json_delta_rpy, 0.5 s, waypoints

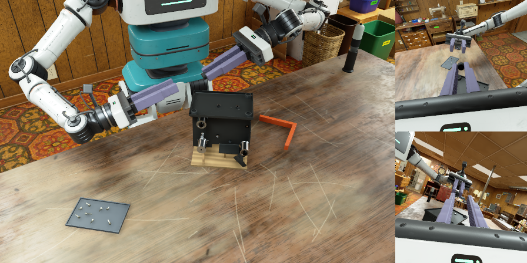R 451 -124 289, -2 97 25, 97 -5 24, 32. L 441 -12 300, 2 -92 -40, -100 -4 3, 17. Base. Camera 1245 -359 798, -73 28 -63, 37 93 -1

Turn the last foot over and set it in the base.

{"right": {"position": {"x": 1.2, "y": -87.2, "z": -1.5}, "rotation": {"roll": 0.1, "pitch": 0.0, "yaw": 0.0}}, "left": {"position": {"x": -21.8, "y": -2.7, "z": -20.3}, "rotation": {"roll": 21.2, "pitch": 2.2, "yaw": 3.9}, "grip": 0.00}, "base": {"forward": -0.2, "left": 0.0, "turn_left": 0.0}}
